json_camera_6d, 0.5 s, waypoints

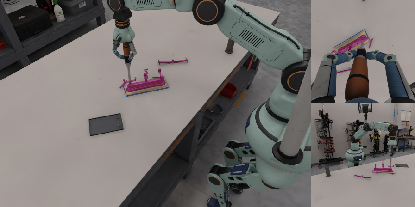R -133 -216 1067, 1 71 71, -73 -47 49, 22, tips 0 -25 144, 14 7 142, -14 7 142. Base. Camera 836, -1 -69 -73
{"arm": {"position": [-0.133, -0.216, 1.067], "rotation": [-0.678, 0.524, -0.515, -0.735, -0.473, 0.486], "gripper": 0.022, "thumb": [0.000, -0.025, 0.144], "index": [0.014, 0.007, 0.142], "middle": [-0.014, 0.007, 0.142]}, "base": [0.000, 0.000, 0.000]}

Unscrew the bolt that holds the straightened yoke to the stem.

{"arm": {"position": [-0.135, -0.214, 1.063], "rotation": [0.152, 0.705, -0.692, -0.988, 0.133, -0.082], "gripper": 0.007, "thumb": [0.000, 0.004, 0.128], "index": [-0.005, -0.010, 0.126], "middle": [0.006, -0.010, 0.126]}, "base": [0.000, 0.000, 0.000]}
